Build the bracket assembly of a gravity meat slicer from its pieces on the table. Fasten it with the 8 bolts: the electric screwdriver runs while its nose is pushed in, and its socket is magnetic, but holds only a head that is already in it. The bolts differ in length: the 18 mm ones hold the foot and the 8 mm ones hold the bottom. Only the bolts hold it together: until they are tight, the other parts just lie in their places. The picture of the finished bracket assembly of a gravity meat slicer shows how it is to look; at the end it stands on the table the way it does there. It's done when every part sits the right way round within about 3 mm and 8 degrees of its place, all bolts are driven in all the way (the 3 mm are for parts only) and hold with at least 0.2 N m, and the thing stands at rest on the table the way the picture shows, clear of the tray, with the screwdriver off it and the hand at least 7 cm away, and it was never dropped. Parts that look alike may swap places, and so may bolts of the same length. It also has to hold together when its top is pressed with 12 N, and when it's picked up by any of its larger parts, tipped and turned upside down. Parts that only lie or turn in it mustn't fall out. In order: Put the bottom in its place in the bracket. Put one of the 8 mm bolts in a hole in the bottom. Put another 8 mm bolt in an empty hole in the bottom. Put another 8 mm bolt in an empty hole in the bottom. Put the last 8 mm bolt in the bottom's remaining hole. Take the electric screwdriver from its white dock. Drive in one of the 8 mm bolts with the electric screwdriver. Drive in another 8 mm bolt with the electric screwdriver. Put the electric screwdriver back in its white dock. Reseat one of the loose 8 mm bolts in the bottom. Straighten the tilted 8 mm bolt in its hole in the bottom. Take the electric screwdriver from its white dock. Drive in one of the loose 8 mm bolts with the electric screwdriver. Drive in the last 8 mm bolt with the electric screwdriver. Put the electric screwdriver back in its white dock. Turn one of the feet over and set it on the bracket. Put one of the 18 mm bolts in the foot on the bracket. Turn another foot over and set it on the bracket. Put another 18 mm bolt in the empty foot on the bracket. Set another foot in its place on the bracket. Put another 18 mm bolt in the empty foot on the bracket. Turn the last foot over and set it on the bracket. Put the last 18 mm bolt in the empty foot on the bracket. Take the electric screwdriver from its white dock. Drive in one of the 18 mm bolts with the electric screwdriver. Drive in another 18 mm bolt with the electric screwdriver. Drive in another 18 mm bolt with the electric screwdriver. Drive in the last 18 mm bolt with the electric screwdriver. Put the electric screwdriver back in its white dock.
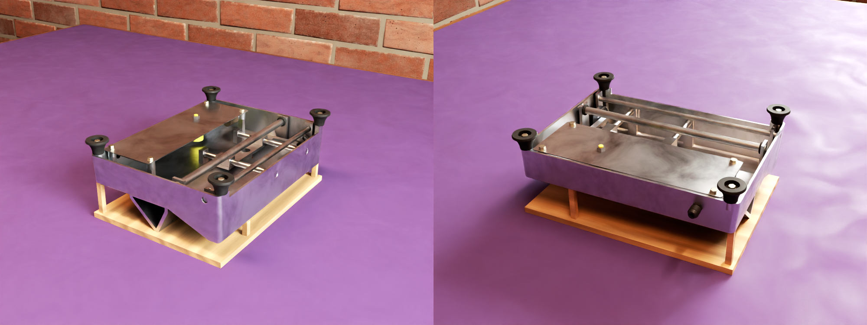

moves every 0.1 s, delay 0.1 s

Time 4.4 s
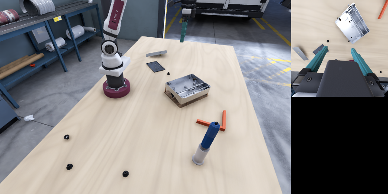C541 R552575452502600500470501405080

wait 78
R500500501500500500460
R499503505501501500460
R497506511501502501460
R495511520502504501460
R494515529503506502462
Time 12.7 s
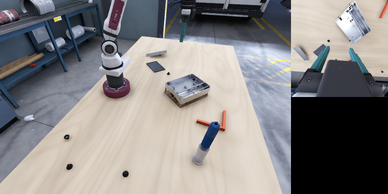C541 R552576454501600501469501405059

R492520539505508502500
R491524548506509502500
R490526552506510503500
R491525550507510503500
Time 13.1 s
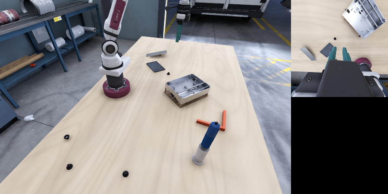C541 R549585470499600506459505409021

R491526549507510503500
R490526549507510502500
R489526549507510502500
R489526549507510503500
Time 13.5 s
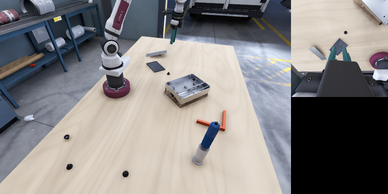C541 R545596491496599514446510417021

R490525549507510503500
R490524548507510502500
R490524549508510502500
R490524550508510502500
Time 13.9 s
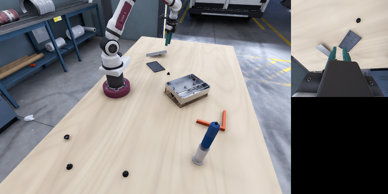C541 R540606511495597523434514426021

R491524551507510503500
R492524552507510503500
R492527552507510502500
R492528551507510502500
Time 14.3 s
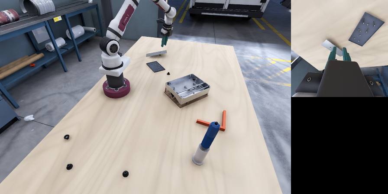C541 R536617532495595532424516438021

R492526548507510502500
R492523543507509502500
R494519533506507501500
R497515523504504500500
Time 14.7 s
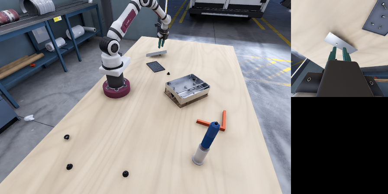C541 R533628552496592539415518450021

R499512515503502500500
R501510509
R502508505501501500500
R501506503
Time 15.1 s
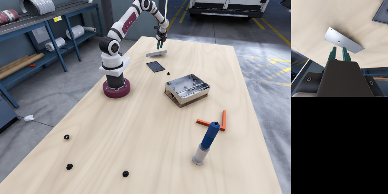C541 R532634559497590543413519454021

R500505502
R500504502
R501503502
R501502502
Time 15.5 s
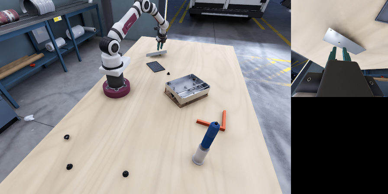C541 R532636560497590543413519455021

hold
R500501500
hold
hold
hold
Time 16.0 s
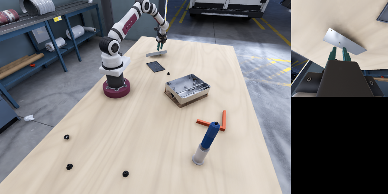C541 R532636560498590543413519455021

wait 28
R500503501
R500506502500500500496
R500508502500499500500
R501509503
R501508503
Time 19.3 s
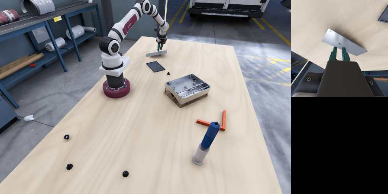C541 R532638561497590543413519454017

R500506502
R500503501
R500502501
R500502501
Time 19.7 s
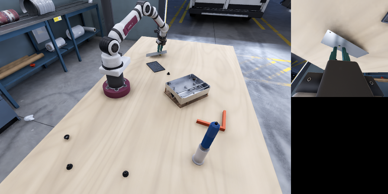C541 R532641561497590543413519454017

R501502501
hold
hold
hold
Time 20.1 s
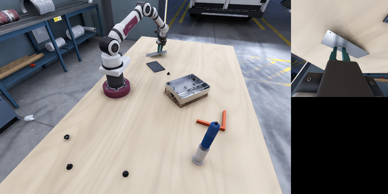C541 R533642562497590543413519454017

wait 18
R501501501
R501502501
hold
hold
hold
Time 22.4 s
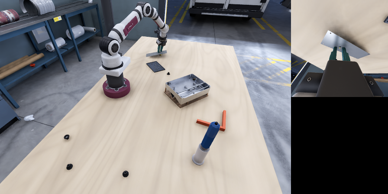C541 R533642562497590543413519454017

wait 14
R500500500500500500484
hold
hold
hold
hold
hold
hold
R500498500
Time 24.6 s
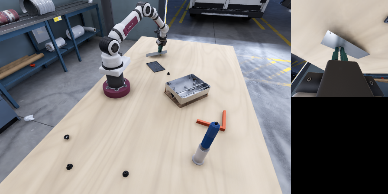C541 R533642562497590543413519454006

R500496500
R500490500
R500485500
R500485500
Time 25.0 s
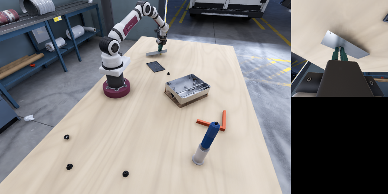C541 R533639562497590543413519454006

R500488500
R500491500
R500493500
R500494500
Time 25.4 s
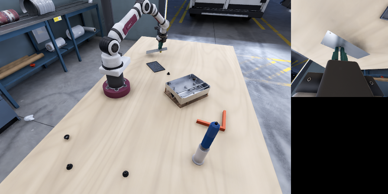C541 R533635562497590543413519454006

R500495500
hold
hold
hold
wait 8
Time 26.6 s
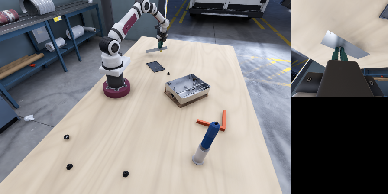C541 R533633562497590543413519454006

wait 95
R500497500
R501489499
R502482494500499500500
R505483481500498501500
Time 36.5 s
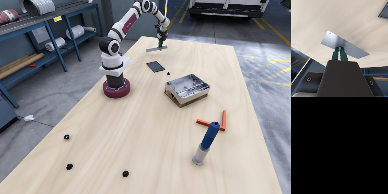C541 R533630562497590543413519454006

R509487468499496502500
R513492456499494503500
R515495449499493503500
R514497445499493503500
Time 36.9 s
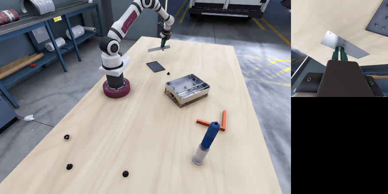C541 R537626547492590543416517449006

R513498443498493503500
R512496441498492503500
R513493441498492503500
R514492442498493503500
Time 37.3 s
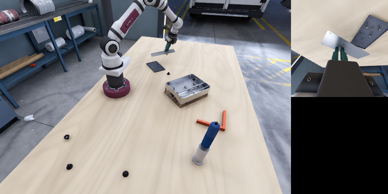C541 R543624523485590541421514440006

R514492443498493503500
R514494444499492503500
R515496445499492503500
R516496446498493503500
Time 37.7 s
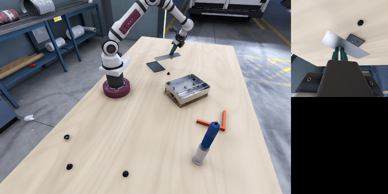C541 R549621497476589538429510431006

R516495445498493503500
R517495444499492503500
R517496444499492503500
R517496444498493503500
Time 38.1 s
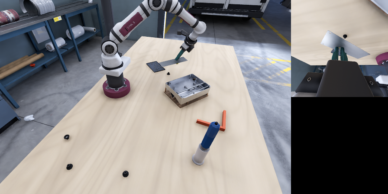C541 R555619477470589535435507424006

R516497444498493503500
R515498445499493503500
R513499448499493502500
R510500457499494502500
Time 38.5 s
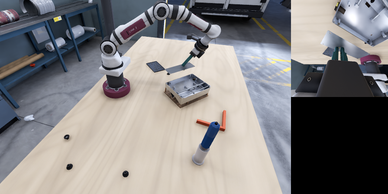C541 R562617454463588530443504418006

R507501468499496502500
R504505479499497501500
R502508487
R501509493
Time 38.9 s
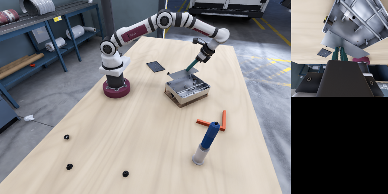C541 R564618442459587527447502415006

R500508497
R500505499
R500503499
R500502500
